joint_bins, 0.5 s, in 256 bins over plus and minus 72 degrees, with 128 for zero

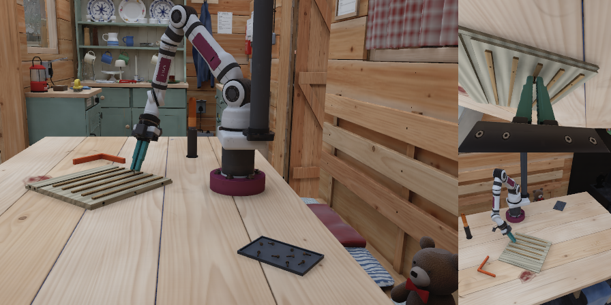R joints 39 38 123 44 43 -161, 315 -103 802, 26 43 -87, -87 50 -1, 6. Camera 188 1221 1149, -13 -97 -22, -99 12 2

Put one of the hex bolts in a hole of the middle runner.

128 129 128 129 128 127 1
